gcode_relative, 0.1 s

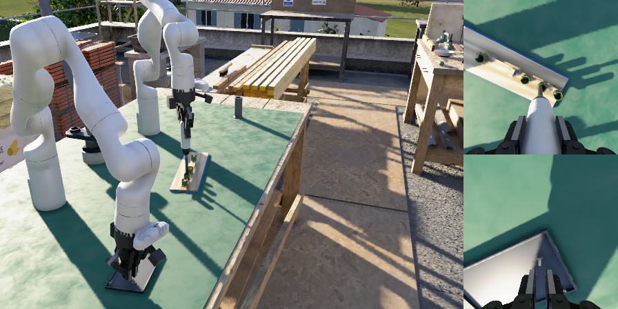R 498 -570 46, -17 5 -98, -31 -95 0, 10. L 420 -60 203, 2 -1 -100, 65 -76 2, 32. Camera 958 -1223 702, -28 86 -42, 95 31 1

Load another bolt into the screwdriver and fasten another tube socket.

T2 G91 G1 X0.1 Y0.1 Z1.6 A0.0 B0.0 C0.0 S0.0
